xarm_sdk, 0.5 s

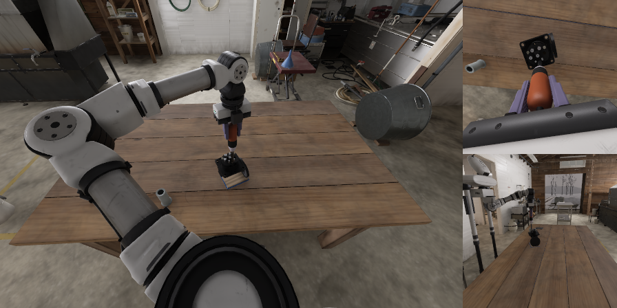R 695 -30 1079, 0 -1 -100, 34 -94 1, 34. Base. Camera 248 -4 1472, 67 -3 -75, -5 -100 0
arm.set_servo_cartesian([694.7, -29.7, 1079.5, 179.6, 0.2, 19.8])
arm.set_gripper_position(263)
base.move(0.0, 0.0, 0.0)

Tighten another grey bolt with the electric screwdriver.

arm.set_servo_cartesian([694.4, -29.4, 1070.3, 179.8, 0.1, 19.8])
arm.set_gripper_position(1)
